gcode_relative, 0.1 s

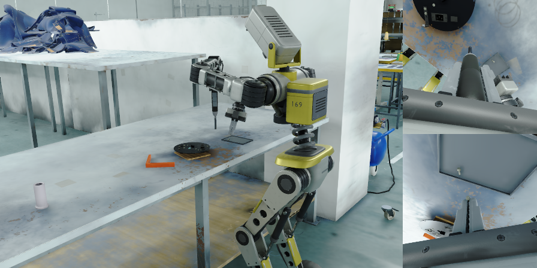R 447 -179 59, 6 41 -91, -88 -41 -25, 2. L 467 -73 233, 0 -1 -100, 53 -85 1, 30. Base. Camera -794 1528 649, 62 -73 -27, -77 -64 -3

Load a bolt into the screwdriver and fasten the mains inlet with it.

T1 G91 G1 X1.2 Y3.9 Z3.0 A1.6 B-4.6 C8.2 S0.0
T2 G91 G1 X0.0 Y0.0 Z0.0 A0.0 B0.0 C0.0 S20.3
